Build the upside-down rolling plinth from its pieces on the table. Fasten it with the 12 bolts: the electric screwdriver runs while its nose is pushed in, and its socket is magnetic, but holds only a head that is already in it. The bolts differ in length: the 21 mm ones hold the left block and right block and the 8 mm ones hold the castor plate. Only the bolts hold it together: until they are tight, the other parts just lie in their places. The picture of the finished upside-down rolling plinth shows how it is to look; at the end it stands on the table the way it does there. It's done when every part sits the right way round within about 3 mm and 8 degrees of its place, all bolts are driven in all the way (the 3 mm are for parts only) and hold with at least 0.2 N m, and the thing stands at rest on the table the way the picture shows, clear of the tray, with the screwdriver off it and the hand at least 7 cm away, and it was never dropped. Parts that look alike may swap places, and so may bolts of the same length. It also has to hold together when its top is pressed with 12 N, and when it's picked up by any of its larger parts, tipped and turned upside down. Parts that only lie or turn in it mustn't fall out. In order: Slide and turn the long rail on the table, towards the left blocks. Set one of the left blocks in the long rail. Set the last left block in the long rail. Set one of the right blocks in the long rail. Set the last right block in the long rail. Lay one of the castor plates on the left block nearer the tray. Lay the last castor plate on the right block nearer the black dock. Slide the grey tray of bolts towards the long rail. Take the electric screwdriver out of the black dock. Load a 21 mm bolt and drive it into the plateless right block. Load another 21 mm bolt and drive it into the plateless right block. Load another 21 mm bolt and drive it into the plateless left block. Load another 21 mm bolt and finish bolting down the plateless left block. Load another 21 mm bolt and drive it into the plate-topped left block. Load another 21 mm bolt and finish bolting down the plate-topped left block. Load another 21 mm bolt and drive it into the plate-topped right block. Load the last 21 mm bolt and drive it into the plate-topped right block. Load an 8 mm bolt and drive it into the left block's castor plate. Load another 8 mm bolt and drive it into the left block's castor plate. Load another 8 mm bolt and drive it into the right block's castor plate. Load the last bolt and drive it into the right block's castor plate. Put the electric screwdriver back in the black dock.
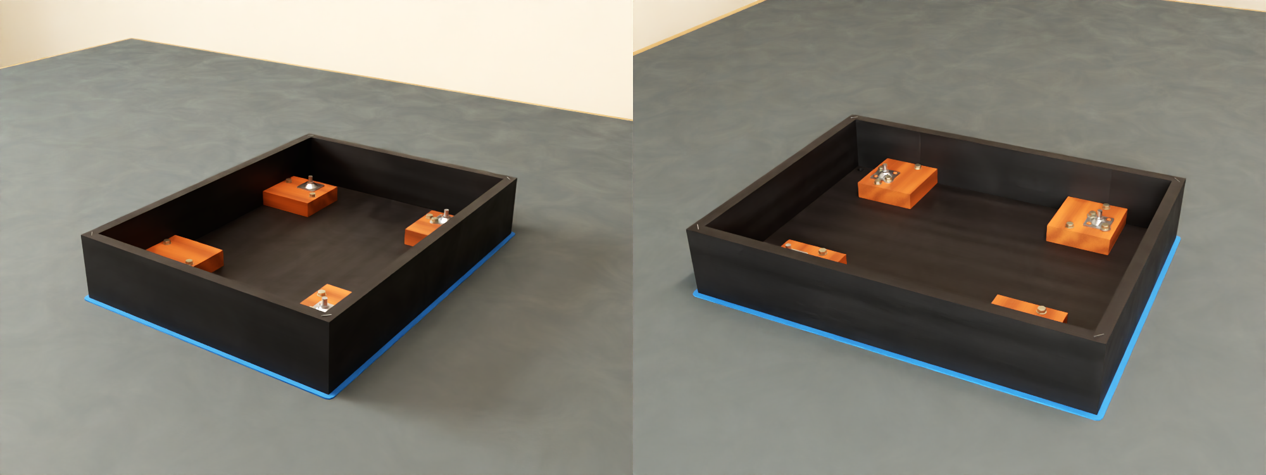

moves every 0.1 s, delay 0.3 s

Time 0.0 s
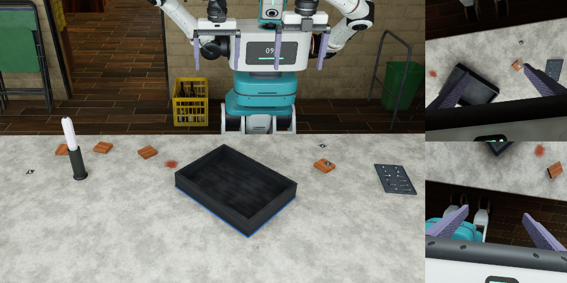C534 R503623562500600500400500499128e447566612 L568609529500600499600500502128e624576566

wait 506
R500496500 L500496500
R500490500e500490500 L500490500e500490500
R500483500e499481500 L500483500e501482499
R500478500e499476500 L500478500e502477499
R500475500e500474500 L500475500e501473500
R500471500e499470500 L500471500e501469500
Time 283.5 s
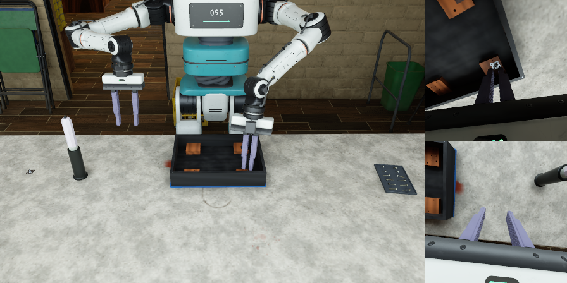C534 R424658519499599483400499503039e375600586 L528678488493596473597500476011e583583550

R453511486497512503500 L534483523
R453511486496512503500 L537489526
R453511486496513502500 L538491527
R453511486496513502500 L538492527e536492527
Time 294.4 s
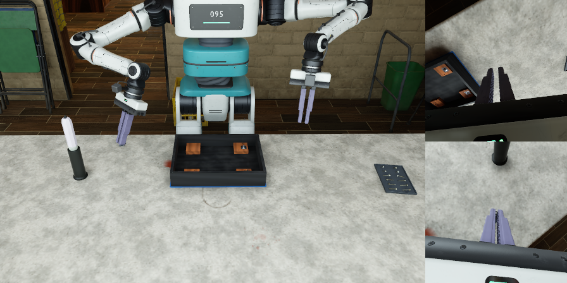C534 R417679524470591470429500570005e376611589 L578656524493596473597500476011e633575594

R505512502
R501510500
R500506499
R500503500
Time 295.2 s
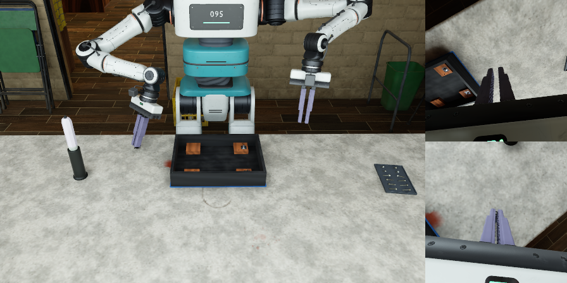C534 R427685528470591470429499570005e382618584 L578656524493596473597500476011e633575594

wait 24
R500501500
R499503499
R499505499
R500505500501500500500
R500504500
R500504500
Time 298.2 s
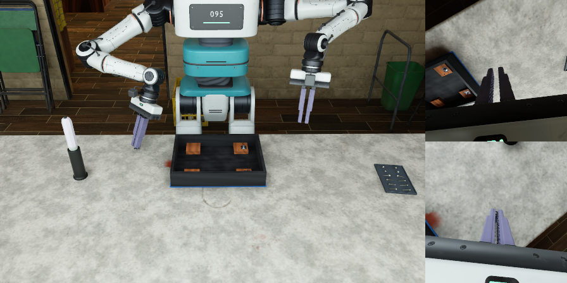C534 R427685527470591470429499570005e382618584 L578656524493596473597500476011e633575594

R500503500
R500502500
R500502500
hold
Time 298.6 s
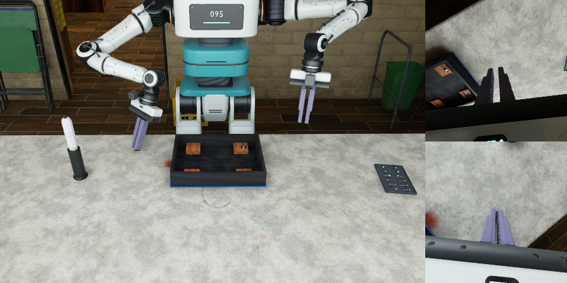C534 R427687527470591471429499570005e382618584 L578656524493596473597500476011e633575594

hold
hold
R501501500
hold
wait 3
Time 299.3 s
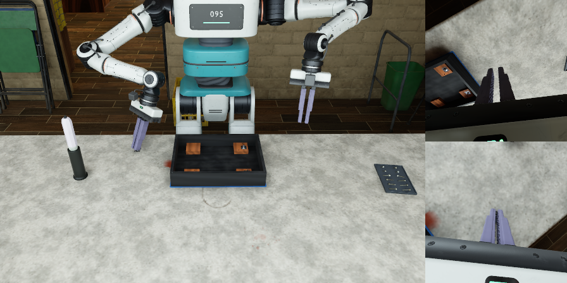C534 R427688527470591471429499570005e382619584 L578656524493596473597500476011e633575594

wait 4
R501501500500500499490
hold
R500500500500500500514
R500500500500500500507
hold
hold
R500500500
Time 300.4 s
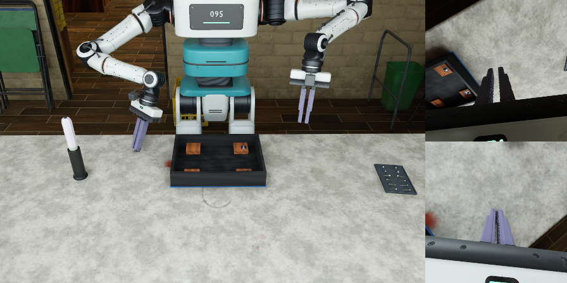C534 R427688527470591471429499570005e382619584 L578656524493596473597500476011e633575594

hold
hold
hold
hold
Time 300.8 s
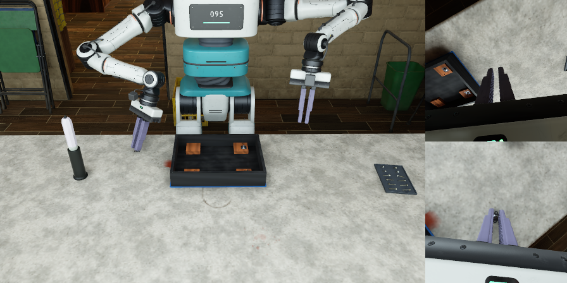C534 R427688527470591471429499570012e382619584 L578656524493596473597500476011e633575594

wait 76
R500496500
R500487500
R500482499502498499505
R500483499506495496500
R500487500509492493500
R500493500511490492500
